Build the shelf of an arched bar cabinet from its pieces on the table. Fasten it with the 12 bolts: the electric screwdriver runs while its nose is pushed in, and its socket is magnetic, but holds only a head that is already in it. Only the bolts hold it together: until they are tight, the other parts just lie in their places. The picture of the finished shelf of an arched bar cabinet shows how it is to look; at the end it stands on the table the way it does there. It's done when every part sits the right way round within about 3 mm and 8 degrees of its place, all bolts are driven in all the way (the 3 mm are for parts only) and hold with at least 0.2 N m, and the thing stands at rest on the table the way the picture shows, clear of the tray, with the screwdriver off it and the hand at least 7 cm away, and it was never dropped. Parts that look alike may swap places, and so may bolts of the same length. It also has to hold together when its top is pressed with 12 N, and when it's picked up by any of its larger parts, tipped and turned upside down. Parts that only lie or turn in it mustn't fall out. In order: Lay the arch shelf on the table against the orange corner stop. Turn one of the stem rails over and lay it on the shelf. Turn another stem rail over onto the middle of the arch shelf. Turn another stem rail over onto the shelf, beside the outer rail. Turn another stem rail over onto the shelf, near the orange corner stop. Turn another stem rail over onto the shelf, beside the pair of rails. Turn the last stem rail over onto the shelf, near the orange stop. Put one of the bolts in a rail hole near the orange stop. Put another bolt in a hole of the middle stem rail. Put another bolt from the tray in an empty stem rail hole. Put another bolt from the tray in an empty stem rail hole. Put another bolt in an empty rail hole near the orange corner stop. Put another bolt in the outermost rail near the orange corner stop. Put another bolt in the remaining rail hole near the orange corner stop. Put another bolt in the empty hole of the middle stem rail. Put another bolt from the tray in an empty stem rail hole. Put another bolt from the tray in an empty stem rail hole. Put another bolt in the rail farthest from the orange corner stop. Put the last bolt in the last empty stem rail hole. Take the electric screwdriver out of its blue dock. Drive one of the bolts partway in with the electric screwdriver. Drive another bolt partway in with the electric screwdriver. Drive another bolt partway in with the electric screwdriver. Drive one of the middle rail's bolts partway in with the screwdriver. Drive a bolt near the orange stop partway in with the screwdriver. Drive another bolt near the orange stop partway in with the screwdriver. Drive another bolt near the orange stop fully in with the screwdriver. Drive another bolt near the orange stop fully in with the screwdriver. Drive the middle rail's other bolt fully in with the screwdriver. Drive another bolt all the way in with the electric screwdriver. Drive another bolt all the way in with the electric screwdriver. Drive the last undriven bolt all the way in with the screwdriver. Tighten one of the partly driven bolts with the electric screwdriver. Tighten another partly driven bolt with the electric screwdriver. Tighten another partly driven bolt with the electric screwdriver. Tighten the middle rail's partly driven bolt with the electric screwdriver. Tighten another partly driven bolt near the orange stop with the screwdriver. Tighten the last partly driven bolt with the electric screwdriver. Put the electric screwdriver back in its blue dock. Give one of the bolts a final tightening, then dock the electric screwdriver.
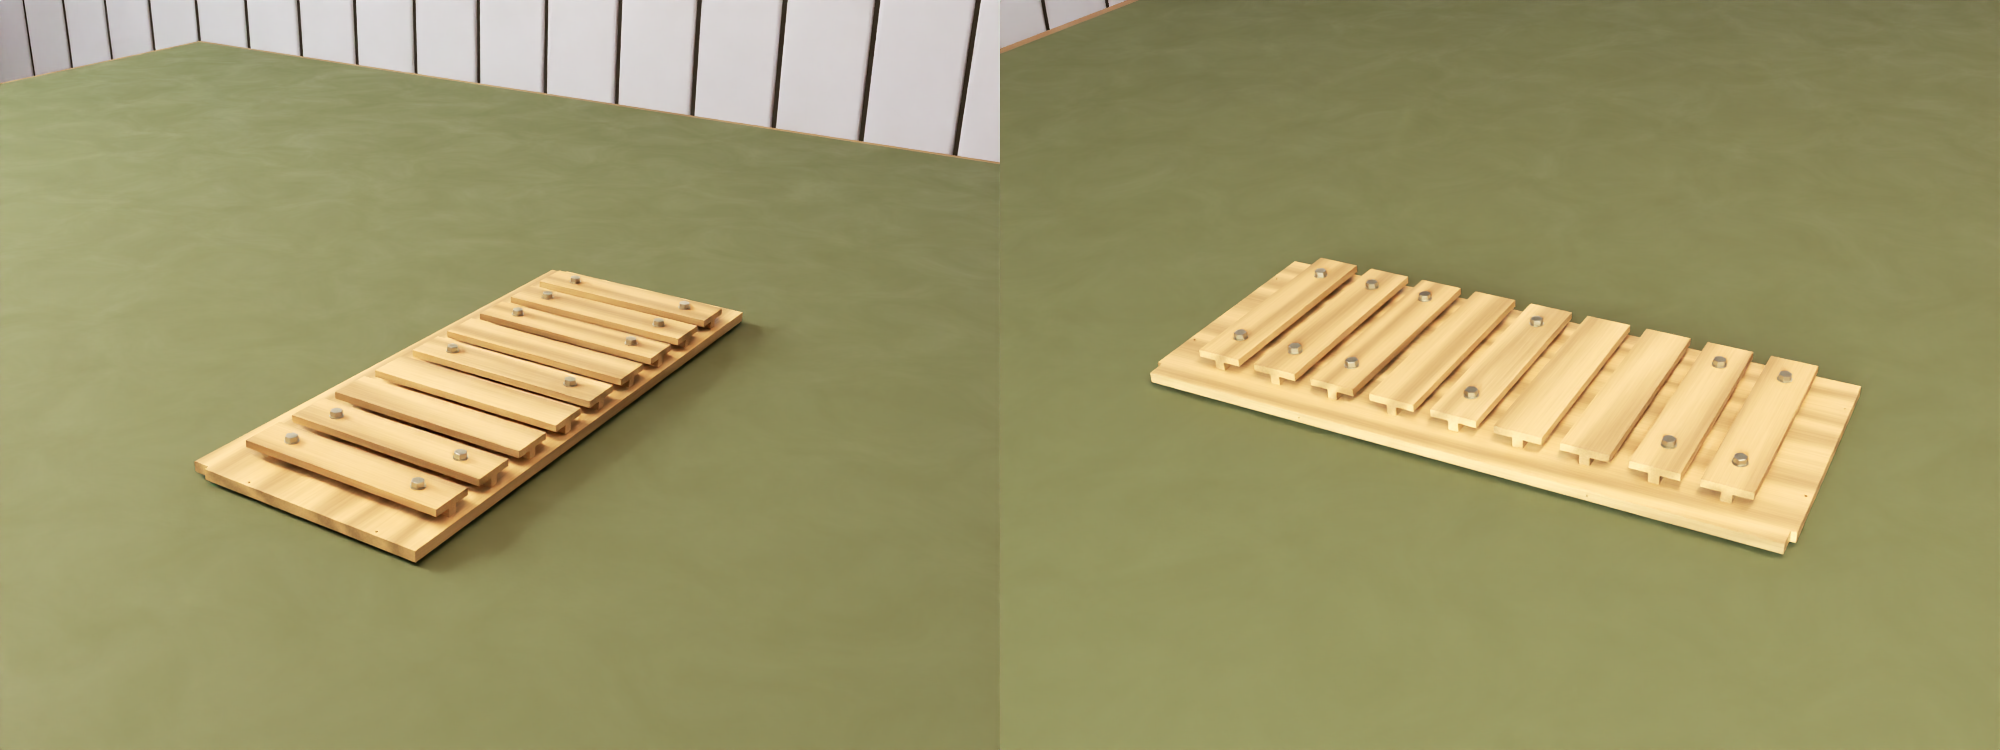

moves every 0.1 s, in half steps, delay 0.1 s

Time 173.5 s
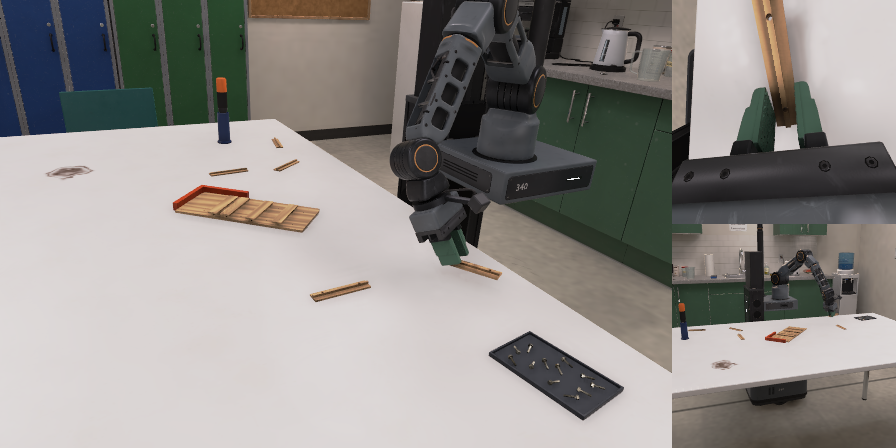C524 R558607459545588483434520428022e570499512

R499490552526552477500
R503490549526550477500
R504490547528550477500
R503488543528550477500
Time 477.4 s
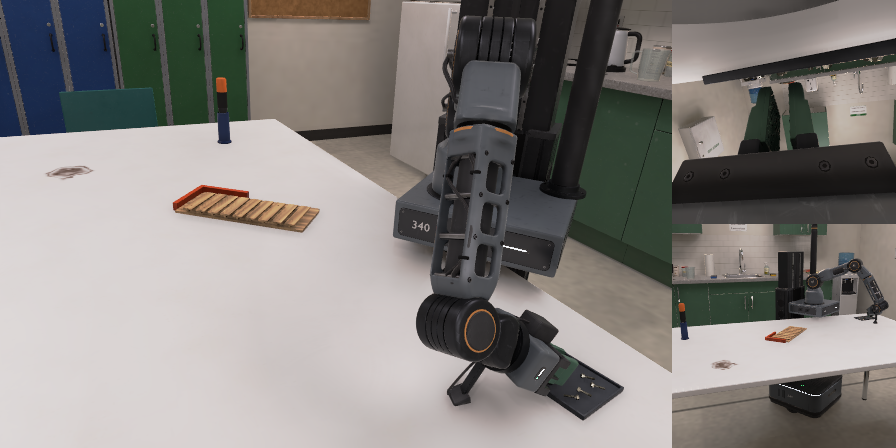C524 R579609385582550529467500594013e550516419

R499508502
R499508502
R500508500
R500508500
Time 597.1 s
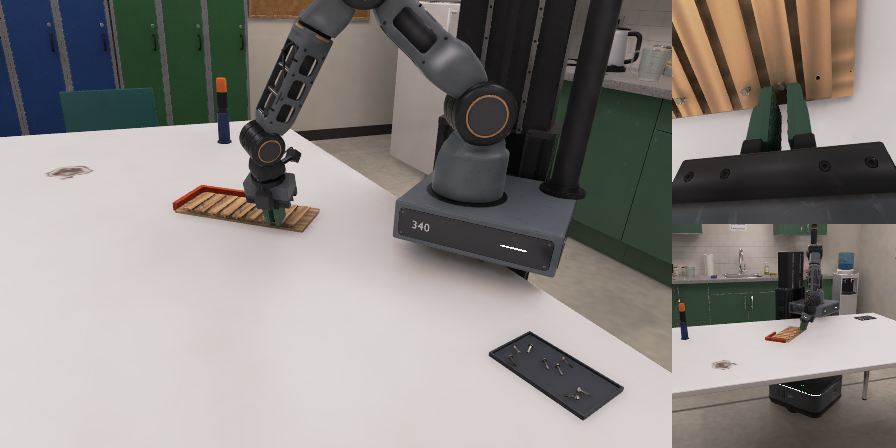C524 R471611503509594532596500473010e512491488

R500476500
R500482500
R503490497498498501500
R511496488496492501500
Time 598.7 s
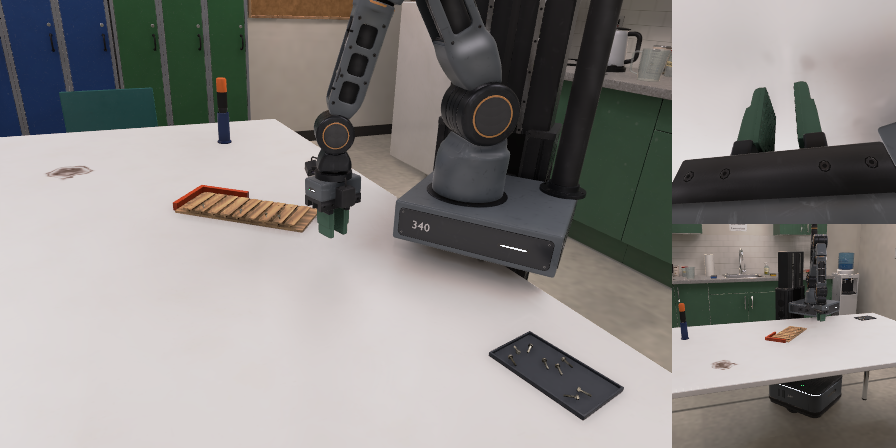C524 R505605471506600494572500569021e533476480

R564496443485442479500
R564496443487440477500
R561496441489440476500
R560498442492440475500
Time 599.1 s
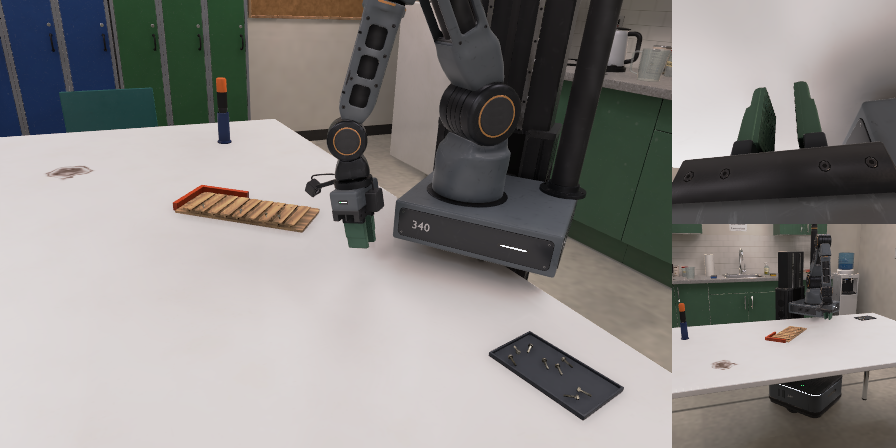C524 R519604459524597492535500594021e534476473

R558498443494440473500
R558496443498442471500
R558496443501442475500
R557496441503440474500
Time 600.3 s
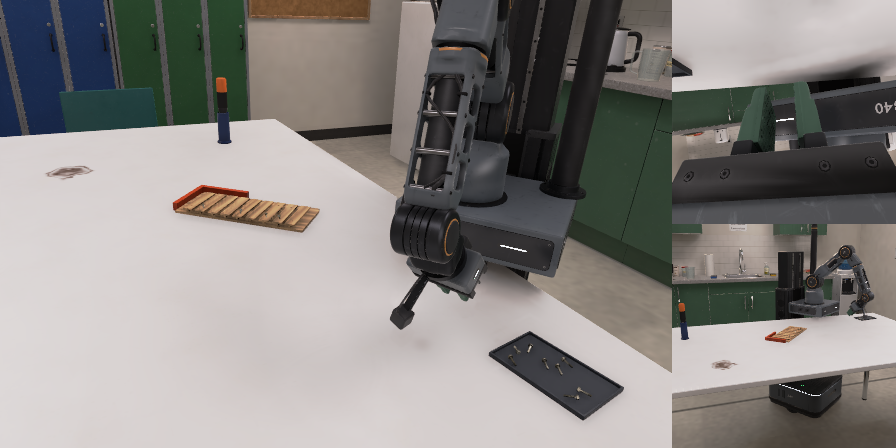C524 R556603420539568561416500554021e551498429

R553506435522442491500
R550506439521446494500
R541508450517456495500
R531512463514468498500
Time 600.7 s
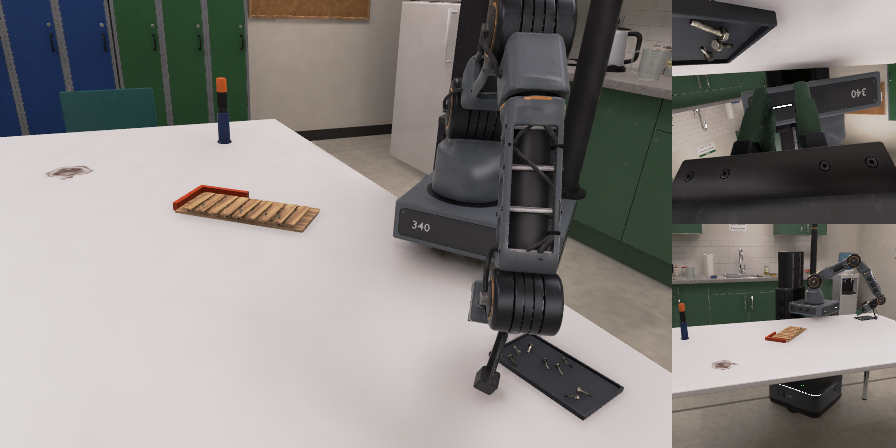C524 R567604407512555583401500515021e565512418

R518516478508480500500
R508520491504490499500
R501516498
hold
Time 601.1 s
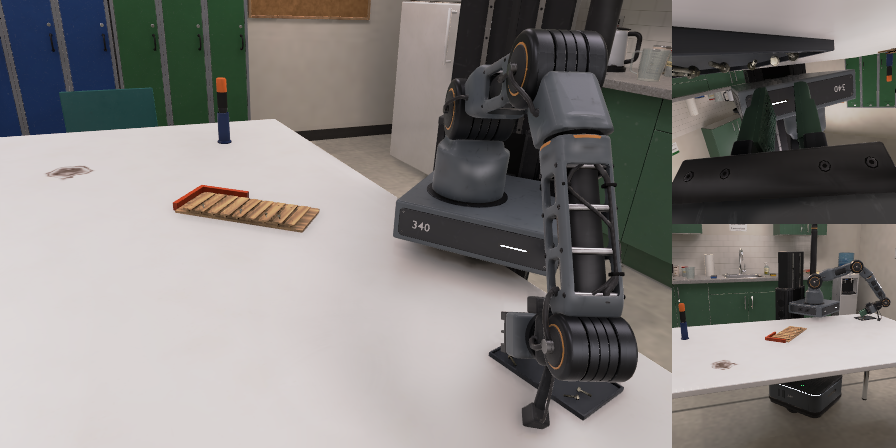C524 R570607403501550587400500501021e569519415

R500502500
hold
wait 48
R500500500500500500492
R500504500
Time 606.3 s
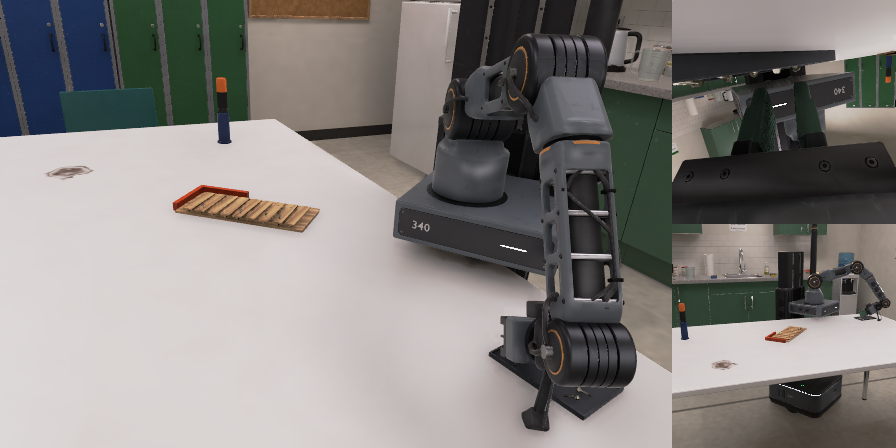C524 R570608402502550587400500502021e569519415

R500508500500498500500
R500510500
R500510500
R500510500
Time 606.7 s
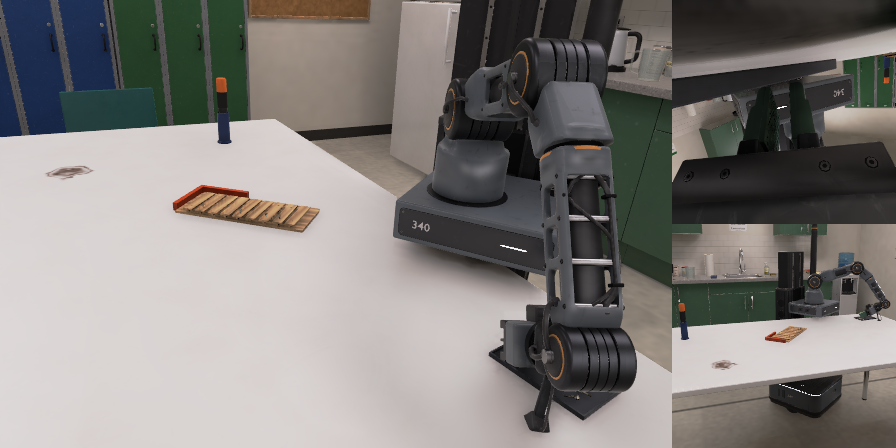C524 R570610402501550587400500501013e569521414

R500510500
R500508500
hold
R500502500
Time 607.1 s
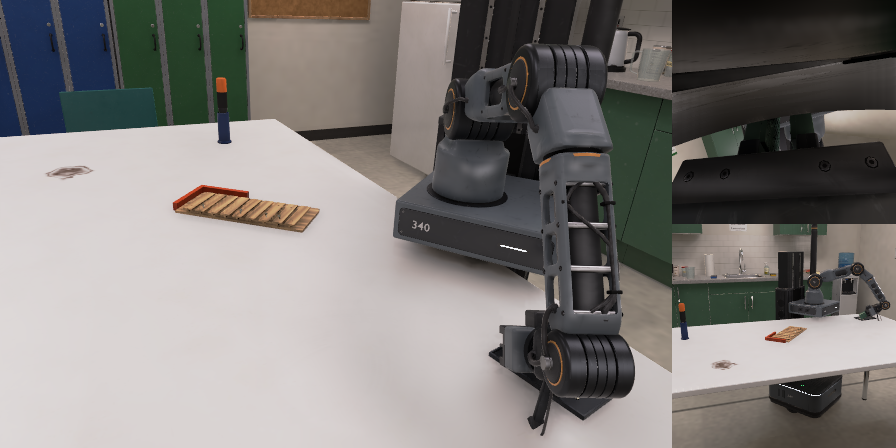C524 R570611402501550587400500501013e569522414

hold
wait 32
R498500501500500500487
hold
hold
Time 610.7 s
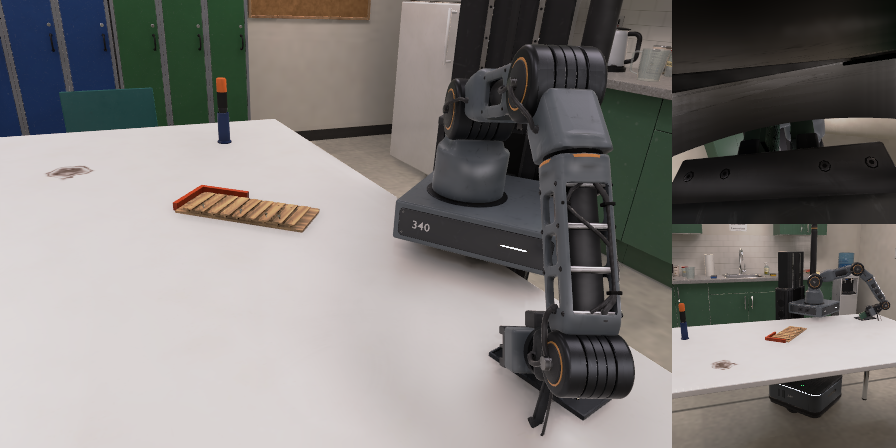C524 R570612402501550587400500501013e569522414

hold
hold
hold
hold
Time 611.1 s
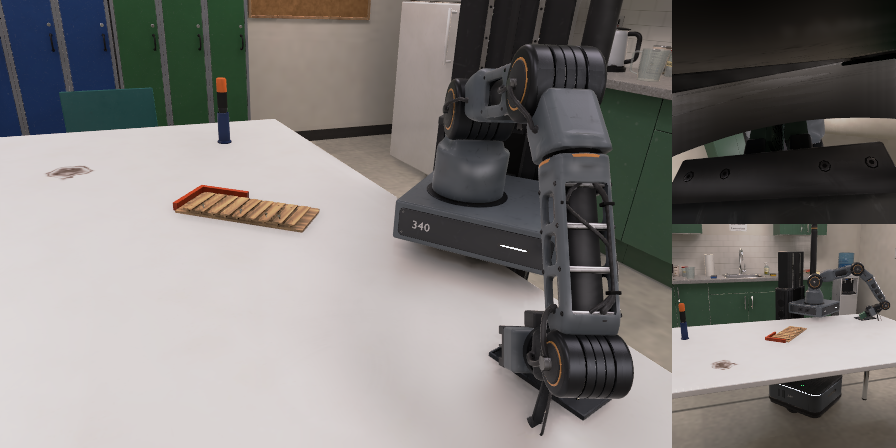C524 R570612402501550587400500501006e569522414

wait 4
R501492502
R501482502
R500478500
R499478498
R493482504498500501500
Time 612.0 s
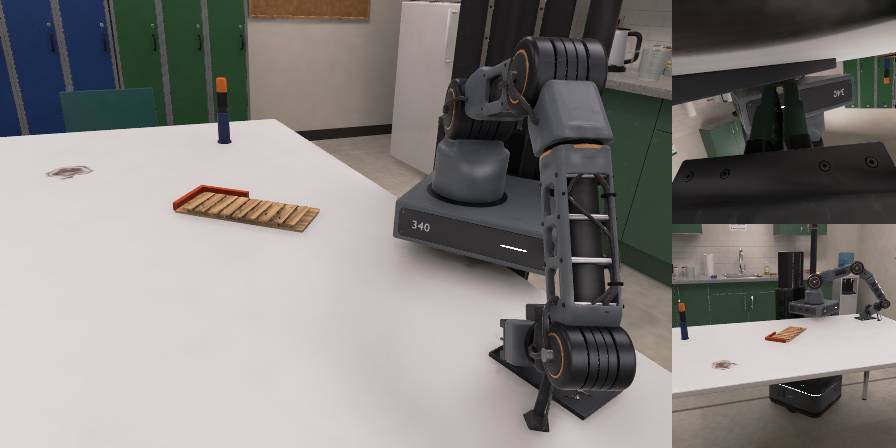C524 R570608403501550587400500501006e569519415

R486490515496500501500
R471494530492502500500
R455492545487502500500
R439488561484504501500
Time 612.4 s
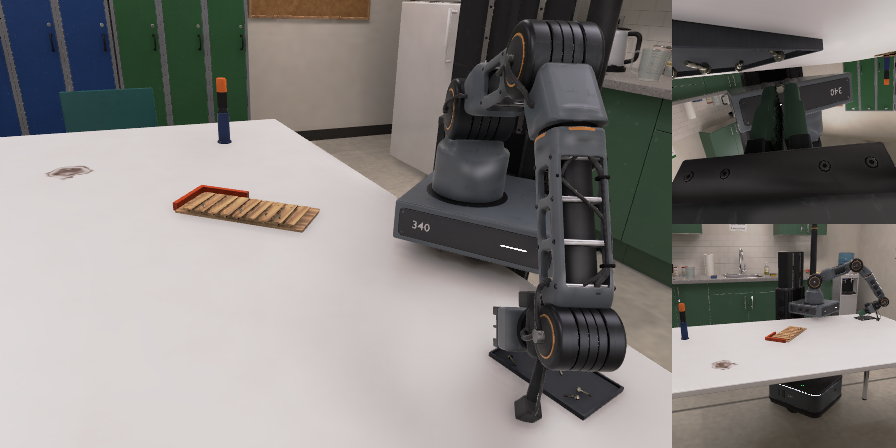C524 R566606407502554584400500502006e565511419

R431486569480504502500
R428486572479504500500
R428486572479504500500
R428488572480502502500
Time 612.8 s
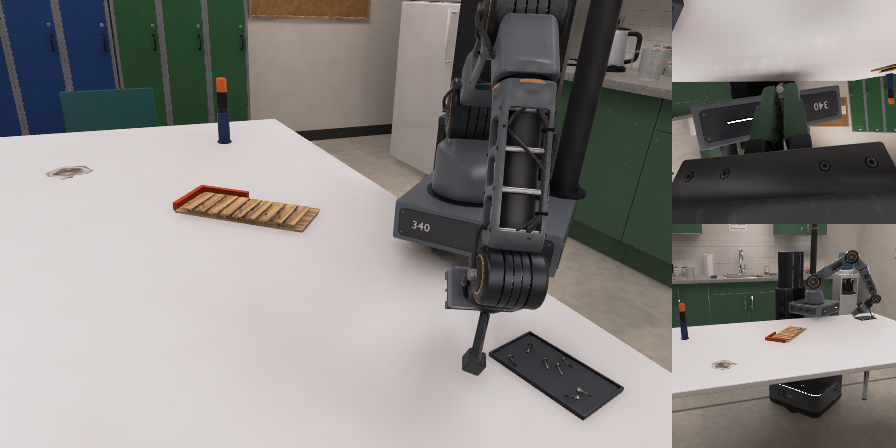C524 R551603422504566575400500505006e556496429

R428490572480502502500
R428492572480504502500
R428494572480504502500
R428496572478504503500
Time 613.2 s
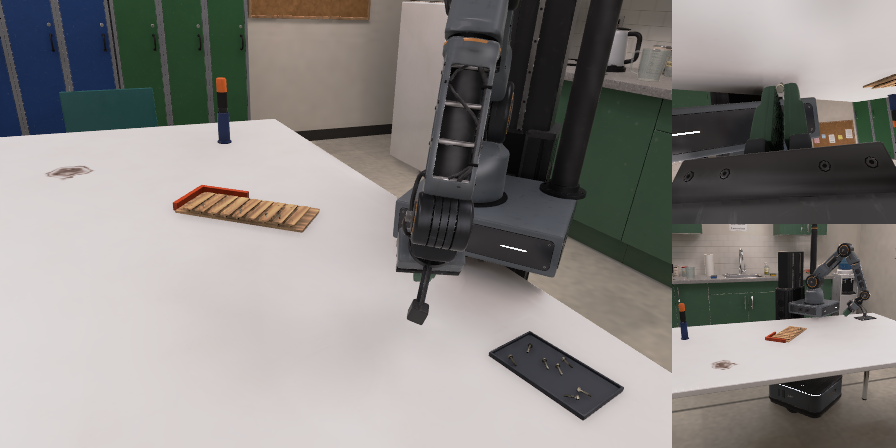C524 R535601438506577564400501508006e546486443

R427498570478504505500
R428498572480504504500
R428500572480502504500
R426500573480502504500
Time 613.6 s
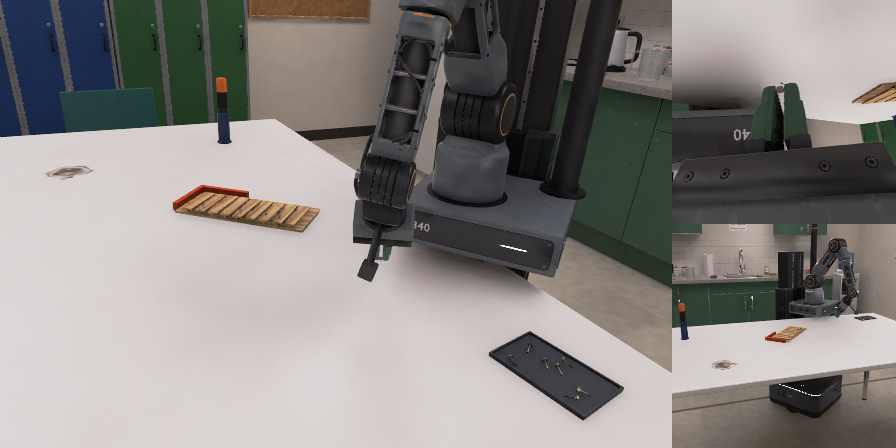C524 R520601454506586550401500512006e539480457

R427498575480504504500
R427498575480504504500
R427498575480504504500
R426498573480504504500
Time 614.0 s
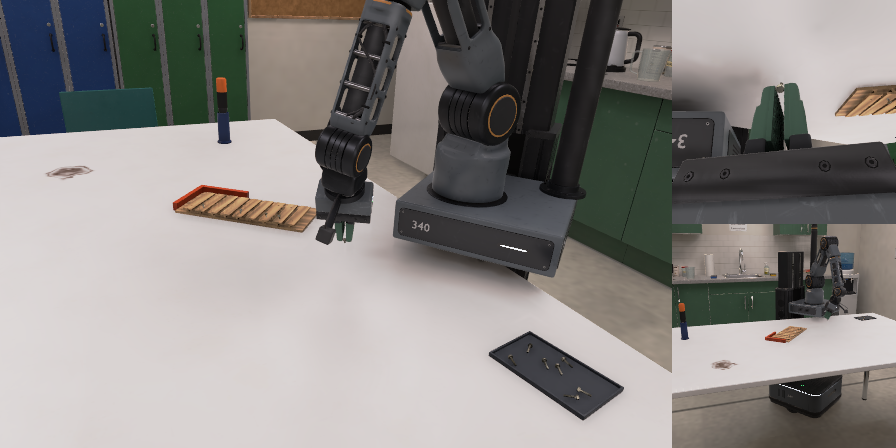C524 R504601470505593536401500514006e533478471

R426498573480504504500
R424498574480504504500
R424500574480504504500
R424500574481504506500
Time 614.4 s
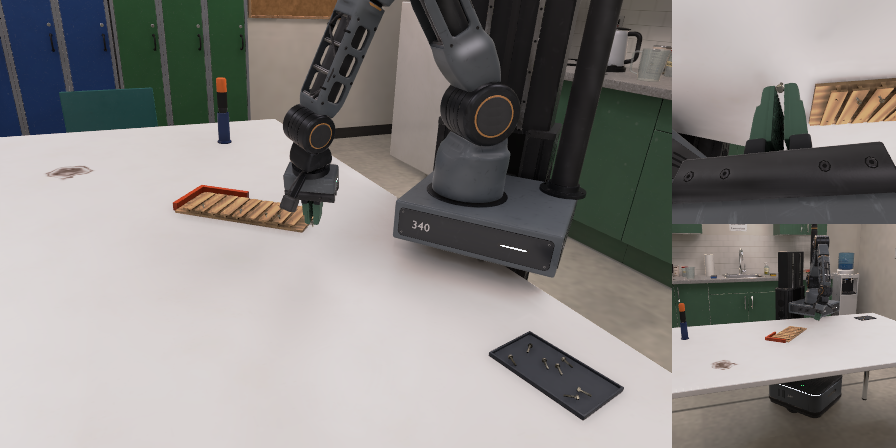C524 R488601486504598521402501517006e527479484

R424498574479504506500
R426500573478504505500
R427500575480504504500
R427500575481504506500
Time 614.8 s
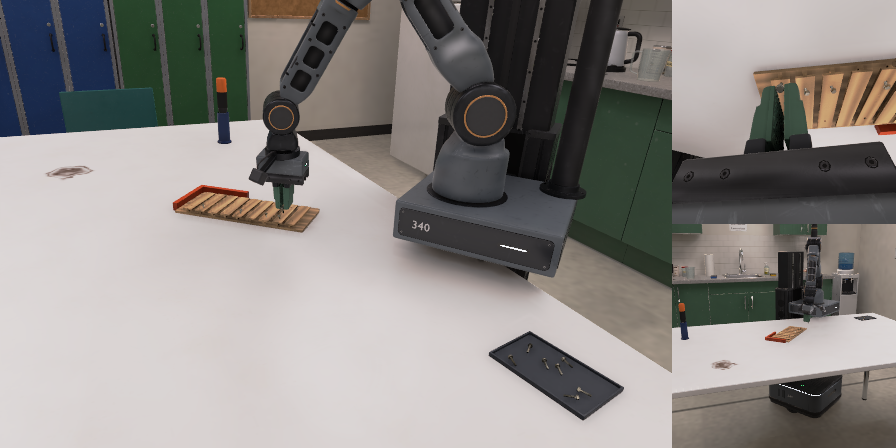C524 R472601502502600505402501520006e521483495

R426500573481504506500
R428502572481504506500
R428502572479504506500
R428502572479504506500
